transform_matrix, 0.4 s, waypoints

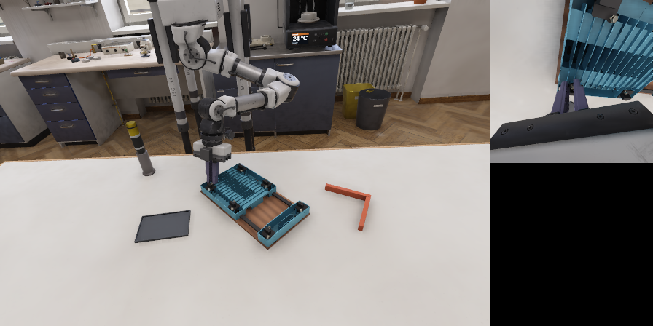R 616 78 49, 27 -10 -96, 35 94 0, 10. Base. Camera 1260 263 573, -81 -9 -58, -6 99 -8
matrix: -0.895 0.354 0.271 0.616 0.338 0.935 -0.104 0.078 -0.290 -0.001 -0.957 0.049; gripper: 0.010
base: 0.000 0.000 0.000

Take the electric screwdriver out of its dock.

matrix: -0.895 0.354 0.271 0.616 0.338 0.935 -0.104 0.078 -0.290 -0.001 -0.957 0.085
